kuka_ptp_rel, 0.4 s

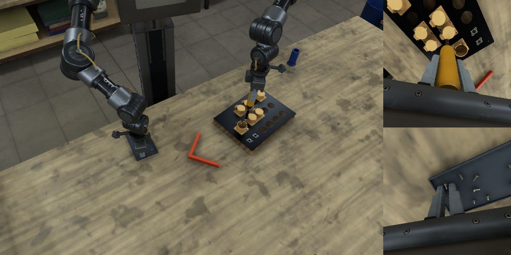R joints 77 20 -110 66 -63 -2 52, 580 -223 15, 0 0 -100, -100 6 0, 9. L joints 105 27 -122 92 -64 13 39, 564 250 202, 0 0 -100, 91 -42 0, 30. Torso joints 774. Base. Camera 1242 -256 1047, -56 21 -80, 31 95 3

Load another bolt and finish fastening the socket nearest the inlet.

R: GRIP(9.6)
L: PTP_REL {A1 -0.23, A2 0.15, A3 -0.02, A4 0.22, A5 0.13, A6 -0.33, A7 0.07}
L: GRIP(0.0)
